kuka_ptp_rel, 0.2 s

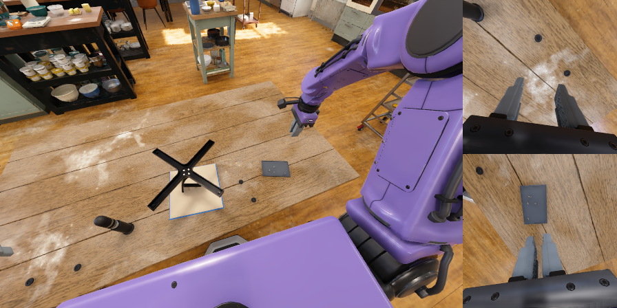R joints 154 6 -19 109 19 -52 91, 461 -380 282, 1 0 -100, 98 -17 1, 13. L joints 135 124 62 105 -59 -135 73, 285 618 232, 0 0 -100, -62 78 0, 49. Torso joints 807. Base. Camera 119 -19 751, 54 -15 -83, -27 -96 0

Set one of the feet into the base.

L: PTP_REL {A1 0.91, A2 -0.91, A3 0.82, A4 -5.71, A5 -1.68, A6 0.53, A7 2.52}
L: GRIP(46.1)
